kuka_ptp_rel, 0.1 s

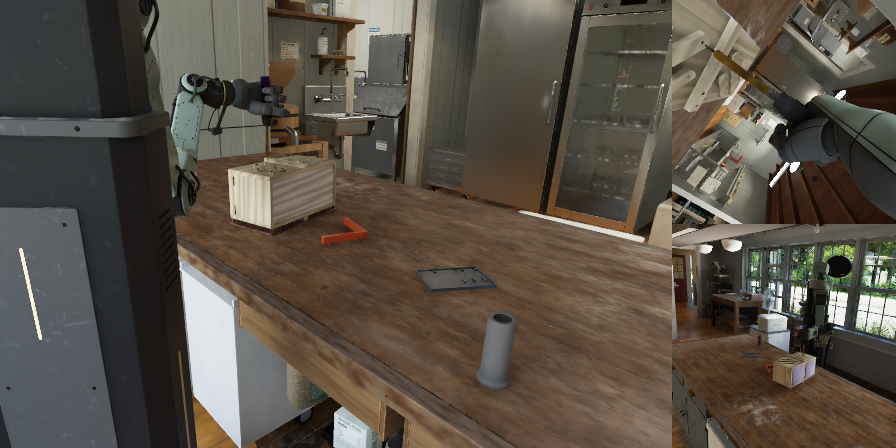R joints -2 26 105 -70 -73 -46, 660 -225 336, -16 -99 -3, 99 -15 -5, 0, tips 44 76 123, 27 49 78, 7 48 77, -13 45 71. Torso joints 569. Base. Camera -622 -312 425, 95 -3 -32, -3 -100 2

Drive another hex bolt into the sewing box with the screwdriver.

SET_middle({middle_x -0.2, middle_y 0.0, middle_z 1.0})
